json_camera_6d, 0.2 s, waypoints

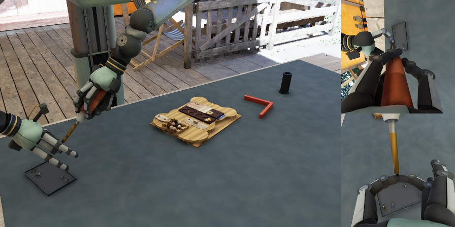R -327 99 918, 61 42 67, 53 42 -74, 0, tips 0 -8 128, 23 78 145, 0 6 130, -23 78 145. L -248 -5 919, -54 84 8, 66 35 67, 27, tips 0 15 144, 23 0 146, 0 -30 147, -23 -1 146. Base. Camera 644, 0 -87 -50
{"right": {"position": [-0.327, 0.099, 0.918], "rotation": [0.597, -0.802, -0.036, 0.526, 0.424, -0.737], "gripper": 0.000, "thumb": [0.000, -0.008, 0.128], "index": [0.023, 0.078, 0.145], "middle": [0.000, 0.006, 0.130], "ring": [-0.023, 0.078, 0.145]}, "left": {"position": [-0.248, -0.005, 0.919], "rotation": [-0.530, -0.414, 0.740, 0.657, 0.352, 0.667], "gripper": 0.027, "thumb": [0.000, 0.015, 0.144], "index": [0.023, 0.000, 0.146], "middle": [0.000, -0.030, 0.147], "ring": [-0.023, -0.001, 0.146]}, "base": [0.000, 0.000, 0.000]}

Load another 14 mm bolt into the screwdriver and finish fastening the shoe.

{"right": {"position": [-0.327, 0.099, 0.918], "rotation": [0.597, -0.801, -0.036, 0.526, 0.425, -0.737], "gripper": 0.000, "thumb": [0.000, -0.004, 0.126], "index": [0.023, 0.078, 0.145], "middle": [0.000, 0.002, 0.129], "ring": [-0.023, 0.078, 0.145]}, "left": {"position": [-0.250, -0.002, 0.918], "rotation": [-0.530, -0.413, 0.740, 0.657, 0.352, 0.667], "gripper": 0.012, "thumb": [0.000, -0.002, 0.136], "index": [0.023, 0.000, 0.146], "middle": [0.000, -0.002, 0.137], "ring": [-0.023, -0.001, 0.146]}, "base": [0.000, 0.000, 0.000]}
